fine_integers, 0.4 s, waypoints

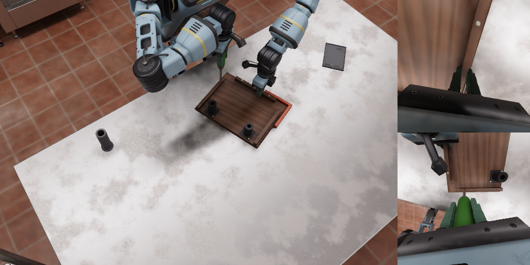R 348 -113 948, 5 6 -100, 49 -87 -2, 33. L 483 -1 793, 1 -1 -100, -30 95 -1, 12. Base. Camera 1007 -717 1961, -39 29 -88, 59 81 1
34779,-11275,94770,-29992,-7780,-1018,3299,48275,-117,79253,-4771,30921,-166,1229,0,0,0

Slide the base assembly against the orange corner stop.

35176,-10903,94885,-29920,-7747,-1122,0,48447,661,79262,-5051,30938,-68,0,4,0,3
